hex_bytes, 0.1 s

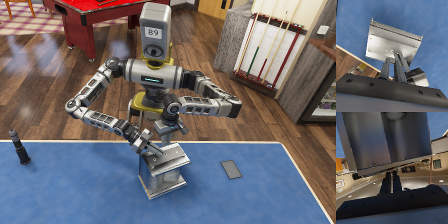R 51 791 670, 88 31 -37, 39 0 92, 6. L 69 731 686, -1 100 -1, -86 -1 -51, 13. Base. Camera 1759, 7 63 77, 99 -11 0

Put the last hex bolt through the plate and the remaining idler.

800800800800800800FFA800800800800800800E13800800800
